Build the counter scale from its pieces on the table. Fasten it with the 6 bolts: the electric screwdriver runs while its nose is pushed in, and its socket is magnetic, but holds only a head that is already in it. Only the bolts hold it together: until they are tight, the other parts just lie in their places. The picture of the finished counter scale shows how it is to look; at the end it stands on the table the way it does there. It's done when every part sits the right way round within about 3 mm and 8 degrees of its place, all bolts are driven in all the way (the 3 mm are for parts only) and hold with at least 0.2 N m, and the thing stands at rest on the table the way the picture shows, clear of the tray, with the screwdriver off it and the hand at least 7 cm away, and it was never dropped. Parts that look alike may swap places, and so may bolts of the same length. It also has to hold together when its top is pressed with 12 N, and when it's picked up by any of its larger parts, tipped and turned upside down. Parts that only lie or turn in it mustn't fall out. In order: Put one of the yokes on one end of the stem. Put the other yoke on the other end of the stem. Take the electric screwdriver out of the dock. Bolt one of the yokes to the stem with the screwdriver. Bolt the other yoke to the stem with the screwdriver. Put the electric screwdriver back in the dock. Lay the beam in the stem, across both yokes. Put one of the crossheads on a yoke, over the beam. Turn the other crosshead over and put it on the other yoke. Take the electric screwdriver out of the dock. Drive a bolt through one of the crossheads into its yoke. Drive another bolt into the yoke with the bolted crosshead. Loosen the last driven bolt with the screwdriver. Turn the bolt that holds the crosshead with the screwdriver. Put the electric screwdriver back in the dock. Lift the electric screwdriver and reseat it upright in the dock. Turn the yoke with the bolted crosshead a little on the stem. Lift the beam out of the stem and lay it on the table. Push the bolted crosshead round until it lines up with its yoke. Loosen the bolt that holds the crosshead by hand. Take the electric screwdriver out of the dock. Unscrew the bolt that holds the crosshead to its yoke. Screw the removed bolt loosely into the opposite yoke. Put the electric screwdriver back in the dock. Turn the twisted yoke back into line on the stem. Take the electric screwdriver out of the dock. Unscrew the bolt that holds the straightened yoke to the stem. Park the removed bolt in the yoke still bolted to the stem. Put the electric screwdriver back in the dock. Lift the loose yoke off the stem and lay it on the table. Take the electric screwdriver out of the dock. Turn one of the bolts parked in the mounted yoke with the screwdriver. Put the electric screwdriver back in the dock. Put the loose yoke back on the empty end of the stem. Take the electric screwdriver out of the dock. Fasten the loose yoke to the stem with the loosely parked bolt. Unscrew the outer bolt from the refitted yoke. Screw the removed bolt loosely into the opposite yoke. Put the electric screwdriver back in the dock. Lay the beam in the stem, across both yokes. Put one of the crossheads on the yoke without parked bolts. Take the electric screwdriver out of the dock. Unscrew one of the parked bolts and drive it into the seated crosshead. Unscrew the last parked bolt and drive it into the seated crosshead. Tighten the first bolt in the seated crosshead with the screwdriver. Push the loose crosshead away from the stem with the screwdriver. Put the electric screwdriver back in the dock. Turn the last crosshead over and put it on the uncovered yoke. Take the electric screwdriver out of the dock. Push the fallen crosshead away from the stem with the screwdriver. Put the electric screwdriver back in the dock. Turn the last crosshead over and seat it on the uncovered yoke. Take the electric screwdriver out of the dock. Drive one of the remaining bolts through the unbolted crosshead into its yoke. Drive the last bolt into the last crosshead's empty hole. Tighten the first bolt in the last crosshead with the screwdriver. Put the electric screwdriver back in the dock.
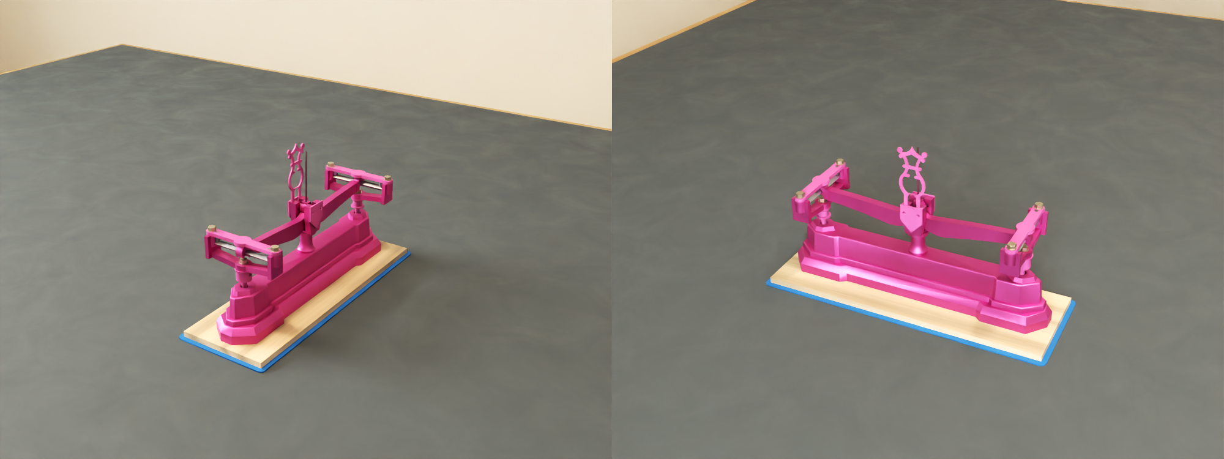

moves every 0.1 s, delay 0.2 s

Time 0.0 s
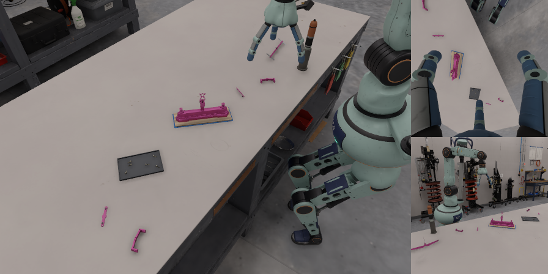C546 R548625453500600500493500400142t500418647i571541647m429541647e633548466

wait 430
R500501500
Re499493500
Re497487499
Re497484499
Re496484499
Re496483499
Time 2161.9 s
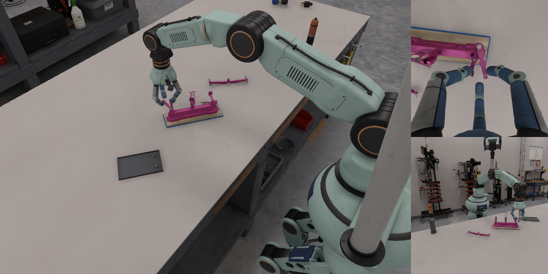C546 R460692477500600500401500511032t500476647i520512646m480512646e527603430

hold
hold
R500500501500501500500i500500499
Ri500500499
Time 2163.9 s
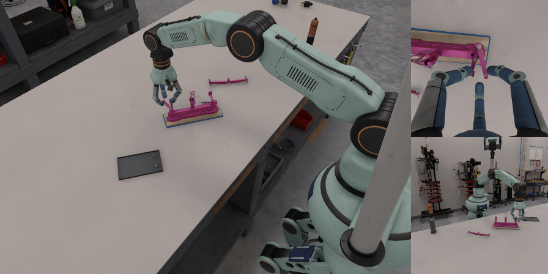C546 R460692477500600500401500513032t500476647i521512647m480512646e528602430

Ri499499499
hold
hold
hold
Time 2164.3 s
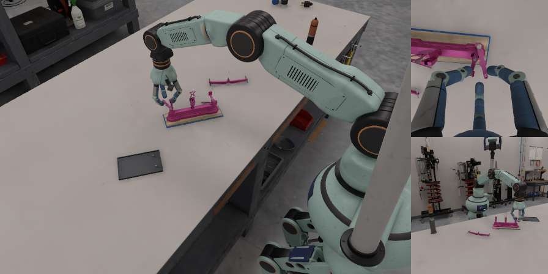C546 R460692477500600500401500513032t500476647i521512647m480512646e528602430

hold
hold
hold
hold
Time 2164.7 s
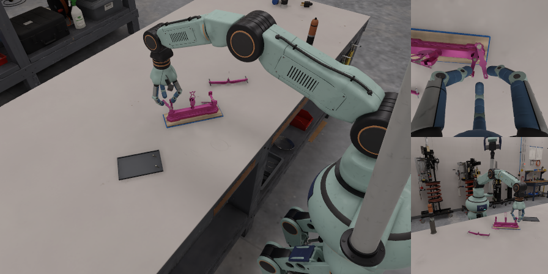C546 R460692477500600500401500513032t500476647i521512646m480512646e528603430

hold
hold
hold
hold
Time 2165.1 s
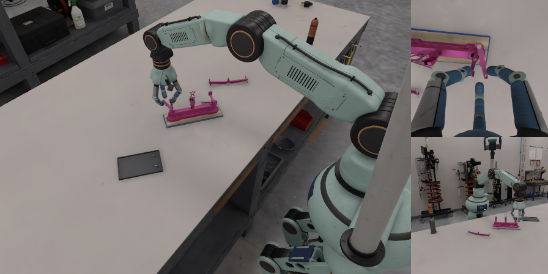C546 R460692477500600500401500513032t500476647i521512646m480512646e528603430

hold
hold
Ri499499500
hold
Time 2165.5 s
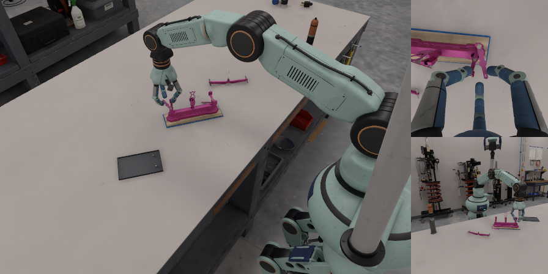C546 R460692477500600500401500513032t500476647i521512646m480512646e528603430

hold
hold
hold
hold
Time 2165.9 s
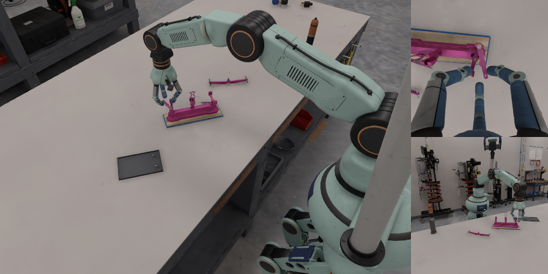C546 R460692477500600500401500513032t500476647i521512647m480512646e528602430

hold
hold
hold
hold
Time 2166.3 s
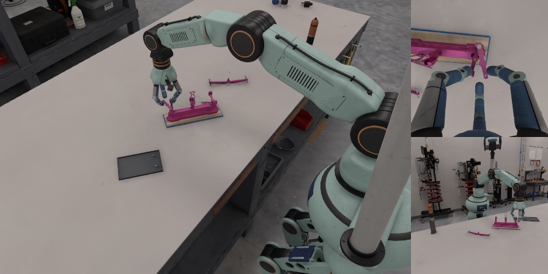C546 R460692477500600500401500513032t500476647i521512647m480512646e528602430

Ri499499499
hold
hold
hold
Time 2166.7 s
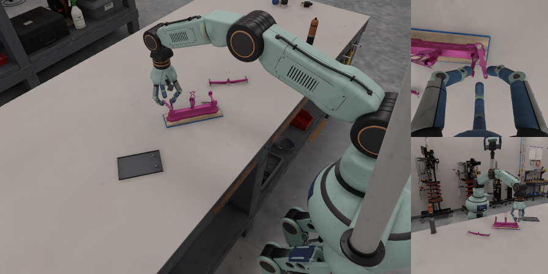C546 R460692477500600500401500513032t500476647i521512647m480512646e528602430

hold
hold
hold
hold
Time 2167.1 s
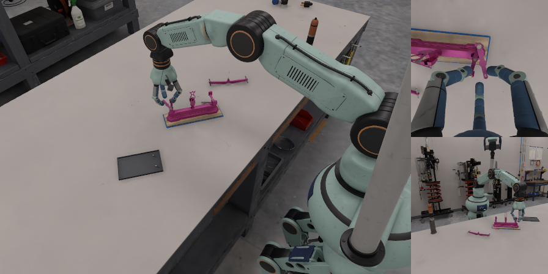C546 R460692477500600500401500513032t500476647i521512646m480512646e528603430

hold
hold
R499500500500497500500i499500500
R497500499500494500500
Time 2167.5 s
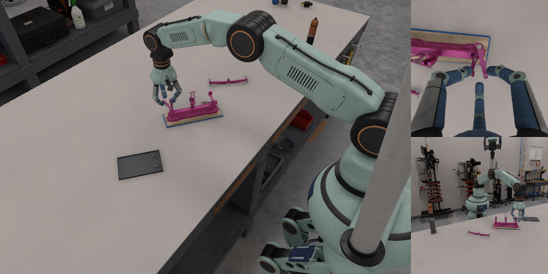C546 R460692477500600500401500513032t500476647i521512646m480512646e528603430

R496500498500492500500
R495500497500490500500i501500500
R495500497500489500500t500501499
R496500498500489501500
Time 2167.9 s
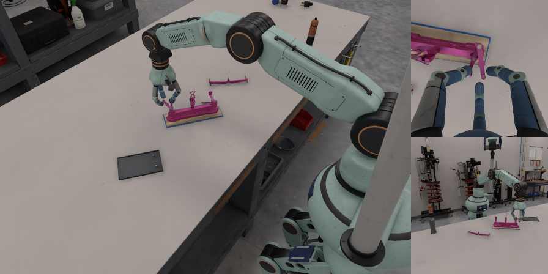C546 R458692476501600500400501501032t500475647i520512646m480512646e527604430

R496500498500489501500t500501499
R496500497501489500500
R496501497500489500500
R495500496500489500500
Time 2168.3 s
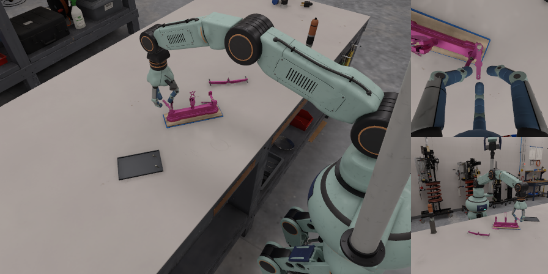C546 R456692475500600500401500484031t500476646i521512646m480512646e526604429

R495500496500488500500
R495500495500487500500
R495500495500486500500
R496500495500486500500t500501500
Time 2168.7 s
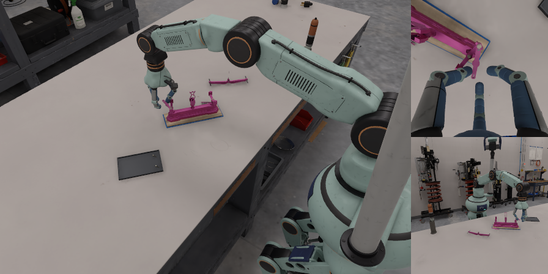C546 R454692474500600500406500467032t500475646i521512646m480512646e525606428

R496500494500487500500
R496499493500486500500
R496500493500486500500t500503500
R497500494500487500500
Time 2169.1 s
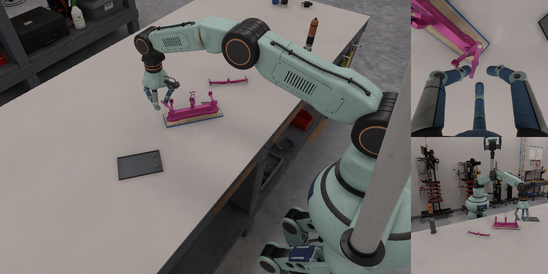C546 R453692471500600500415500447033t500474647i521512646m480512646e524606427

R498500495500490500500t500504499
R498500496500494500500
R499500498500497500500
Rt500504499
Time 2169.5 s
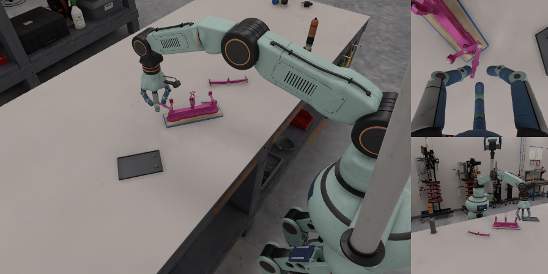C546 R452692469500600500424500435033t500475647i521512646m480512646e524605426

hold
Rt500505498
hold
Rt500505498
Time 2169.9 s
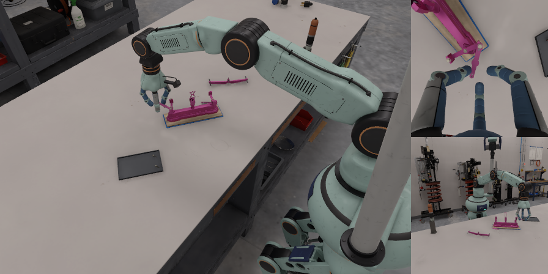C546 R452692469500600500425500434033t500475647i521512646m480512646e524605426

hold
R499500499500501500500t500505498
R500500500500504500500
R500500502500507500500
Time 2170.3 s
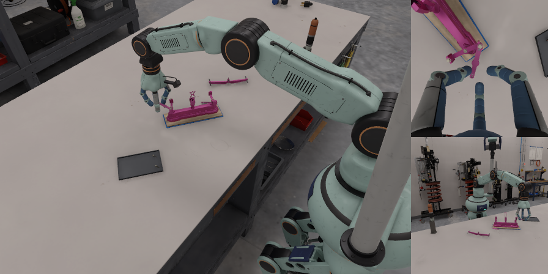C546 R452692469500600500425500434032t500475647i521512646m480512646e524605426

R501500504500509500500t500505498
R502500504500511500500
R502500504500512500500
R503500505500512500500t500502500
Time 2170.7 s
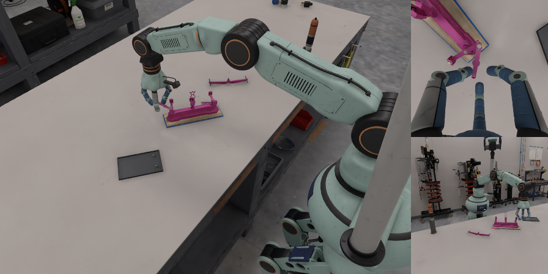C546 R452692470500600500418500442030t500478646i521512646m480512646e524606426

R504500505500511500500t500500501
R504500505500511500500t500497501
R503500505500511500500t500496501
R503500505500511500500
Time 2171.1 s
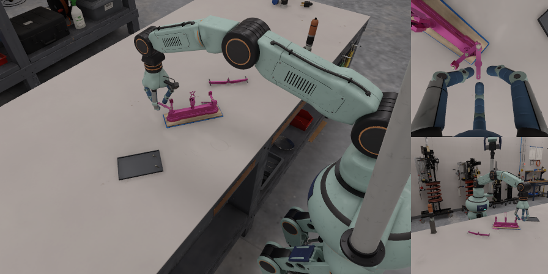C546 R454692472500600500409500460030t500479646i521512646m480512646e525606427

R503500504500508500500
R502500502500505500500
hold
R500500500500501500500
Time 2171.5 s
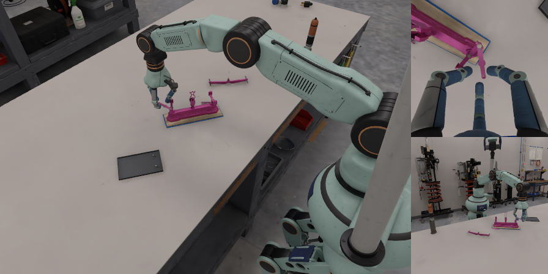C546 R455692474500600500404500471032t500476646i521512646m480512646e525606428

hold
hold
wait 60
R500500500500501500500
R500500500500502500500
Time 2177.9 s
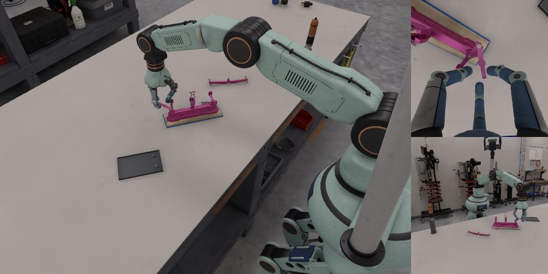C546 R455692474500600500404500472032t500476646i521512646m480512646e525606428

R501500501500503500500
R502500501500503500500
R502500501500503500500
R501500502500503500500
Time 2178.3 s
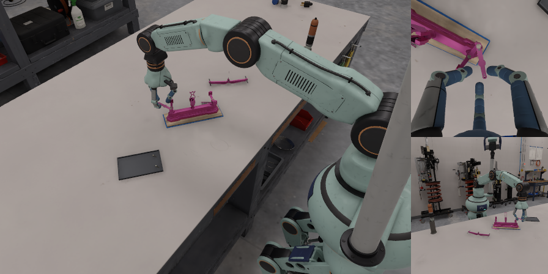C546 R455692474500600500403500476032t500476646i521512646m480512646e525605428

R501501502500504500500
R501501501500504500500
R501500501
R501500501500501500500
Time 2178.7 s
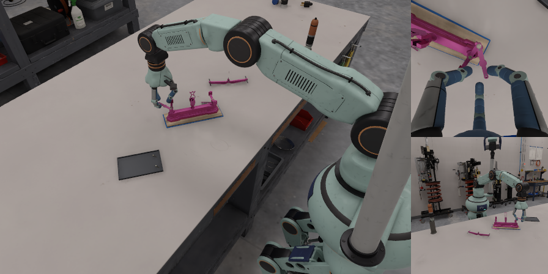C546 R456692475500600500402500481032t500476646i521512646m480512646e526605429

Ri499500500
hold
hold
hold
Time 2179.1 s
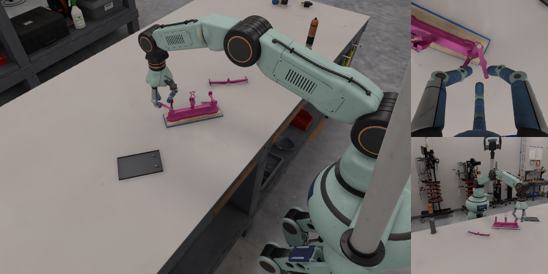C546 R456692475500600500402500482032t500476646i522513647m480512646e526605429

Ri498499500
hold
Ri498498500
Ri499499500
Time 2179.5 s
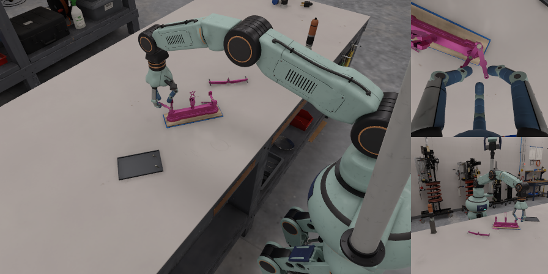C546 R456692475500600500402500482032t500476646i521513647m480512646e526605429

R500500500500501500500
hold
R501500501500502500500
R501500501500503500500
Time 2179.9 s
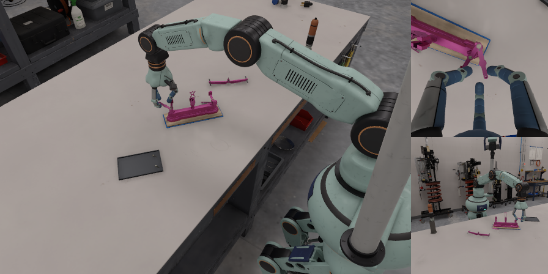C546 R456692475500600500401500483032t500476646i521512647m480512646e526605429

R502500501500503500500i499499499
R502499501500503500500
R501499502500502500500
R501500502500502500500
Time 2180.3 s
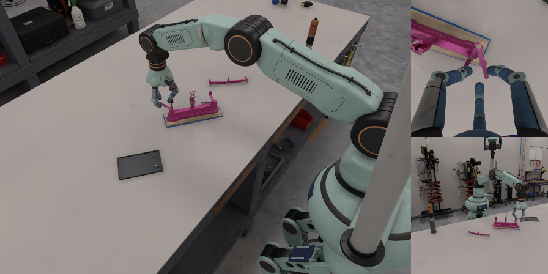C546 R457692475500600500401500487032t500476646i521513647m480512646e526605429

Ri498498499
Ri498497499
hold
hold
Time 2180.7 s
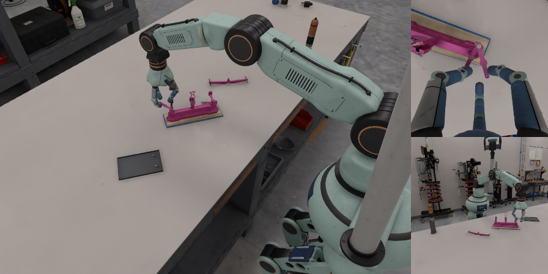C546 R457692476500600500401500490032t500477646i522513647m480512646e526605429

Ri497497498
hold
hold
Ri497497499
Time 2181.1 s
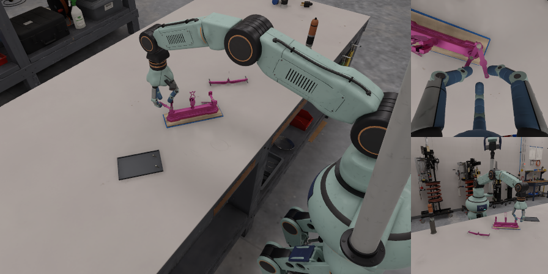C546 R457692476500600500401500490032t500477646i521512646m480512646e526605429

hold
Rt500499500
R501500501500501500500t500498501
hold
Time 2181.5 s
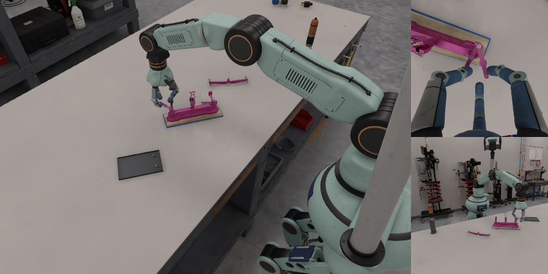C546 R457692476500600500401500490032t500477646i521512646m480512646e526605429

R501500501500502500500
R502500501500503500500i497498499
R502500502500503500500
R502500502500503500500
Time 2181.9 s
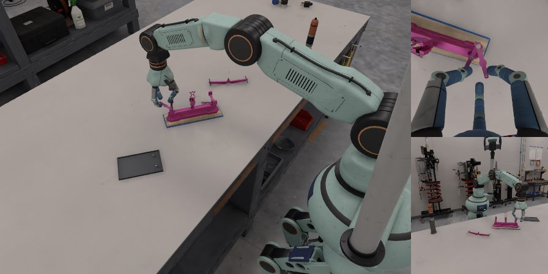C546 R457692476500600500400500493032t500476647i521512646m480512646e526604429

R502500502500502500500i496497499
hold
hold
hold
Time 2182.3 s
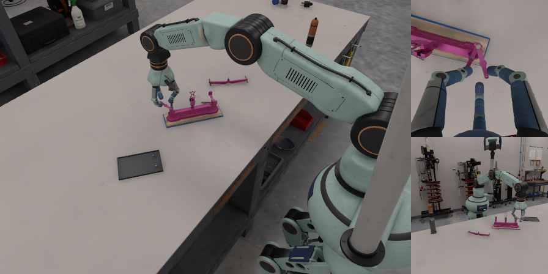C546 R457692476500600500400500496031t500476647i521512647m480512646e526604429

hold
hold
Ri498498499
hold
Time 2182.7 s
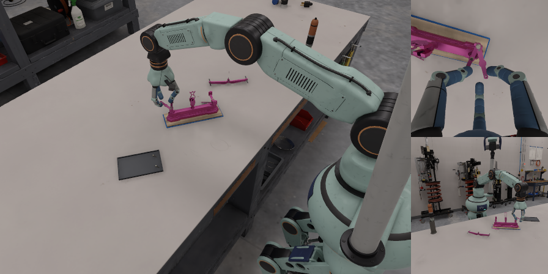C546 R457692476500600500400500496031t500477647i520512647m480512646e527604429

hold
R501500502500501500500t500497500i499499500
Ri500499500
R501500502500501500500
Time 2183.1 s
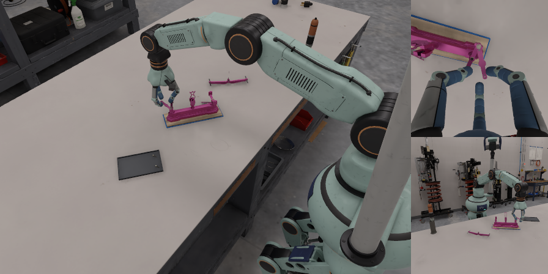C546 R458692476500600500400500497030t500477646i519511646m480512646e527604429

R502500502500503500500
R502500502500503500500t500497501i500500499
R502500502500502500500
hold
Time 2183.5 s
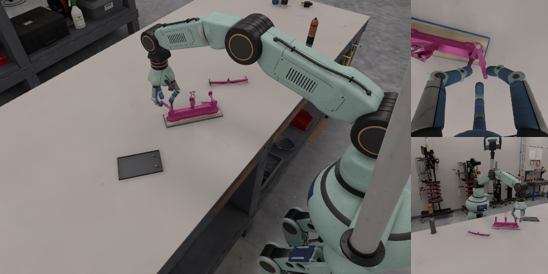C546 R458692476500600500400500500031t500476646i520511647m480512646e527604430

Rt500498501i499499500
Ri499499500
hold
hold
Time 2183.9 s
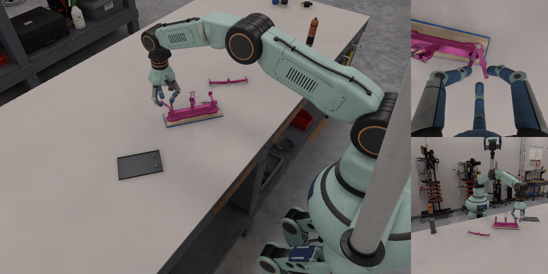C546 R458692477500600500400500501033t500475646i521512646m480512646e527604430

Rt500499501
hold
Rt500500501
hold
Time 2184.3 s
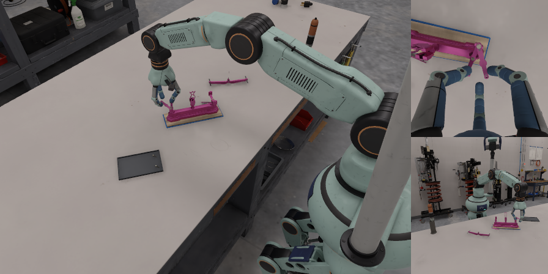C546 R458692477500600500400500501033t500475647i521512647m480512646e527604430

R500500501500501500500i498498500
R500500501500502500500t500500499
R501501501500502500500
R502501502501503500500
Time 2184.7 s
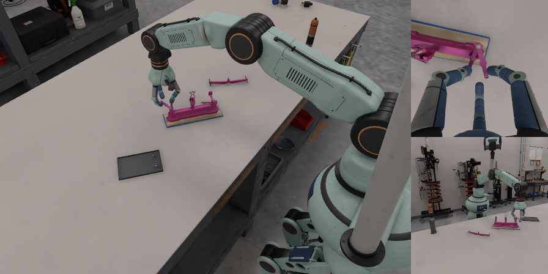C546 R458692477500600500400500503032t500475647i521512647m480512646e527604430

R502500502
R502500501500501500500i498498499
R501500501
hold
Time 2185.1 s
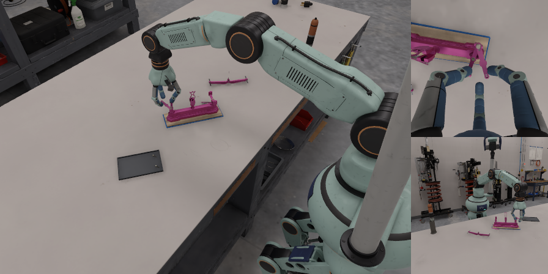C546 R459692477500600500400500506032t500476646i521513647m480512646e527603430

R500500501500500500500i497498498
Rt500501500
hold
hold
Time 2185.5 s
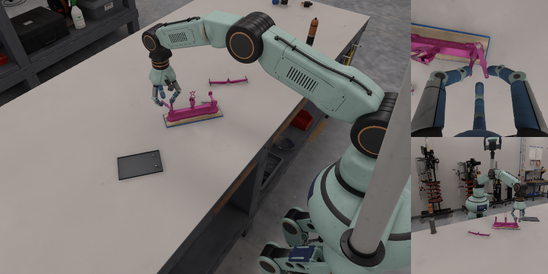C546 R459692477500600500400500507032t500475646i520512646m480512646e527603430

hold
hold
R500500501500501500500
R501500501i499498500
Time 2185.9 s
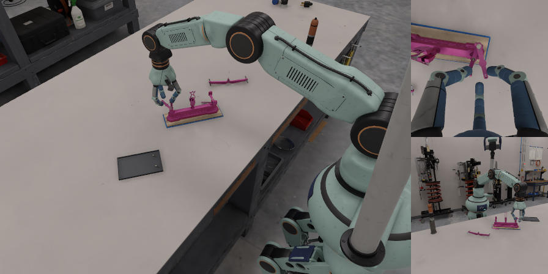C546 R459692477500600500400500507032t500476647i520512646m480512646e527603430

R501500501500502500500
R501500501500503500500
R502500501500503500500
hold
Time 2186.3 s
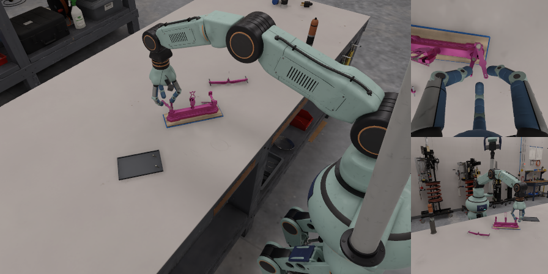C546 R459692477500600500401500510032t500476646i521512647m480512646e527603430

hold
hold
Rt500500501
Ri497498499
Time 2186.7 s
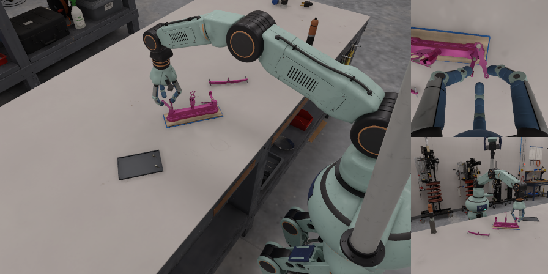C546 R459692477500600500401500512032t500476646i521512647m480512646e527603430

hold
hold
hold
Rt500500499
